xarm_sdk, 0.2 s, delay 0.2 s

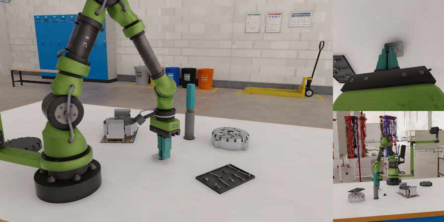R 226 -195 28, 0 0 -100, 48 88 0, 7. Camera -504 -452 383, 91 31 -26, 33 -94 1
arm.set_servo_cartesian([226.1, -195.1, 27.8, 180.0, 0.1, 151.2])
arm.set_gripper_position(64)

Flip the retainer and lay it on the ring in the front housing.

arm.set_servo_cartesian([241.9, -173.2, 78.5, 180.0, 0.2, 162.3])
arm.set_gripper_position(1)
